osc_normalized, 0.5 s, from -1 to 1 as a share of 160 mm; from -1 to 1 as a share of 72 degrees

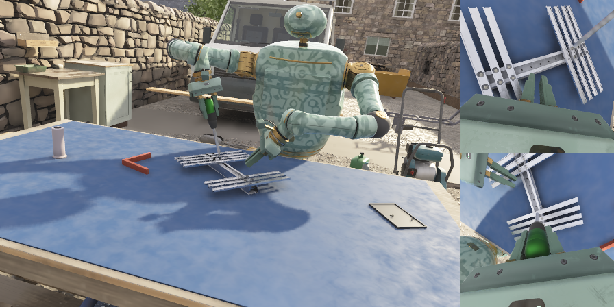R 478 -235 208, 1 31 -95, 70 -68 -22, 34. L 521 -59 74, 5 -63 -77, -93 -31 19, 11. Base. Camera 1591 231 457, -90 -31 -31, -35 93 9

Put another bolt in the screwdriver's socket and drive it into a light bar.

[-0.289, 0.050, -0.026, -0.176, -0.027, -0.009, 0.55, 0.036, 0.755, -0.021, 0.120, 0.267, 0.385, 0.79, 0.000, 0.000, 0.000]
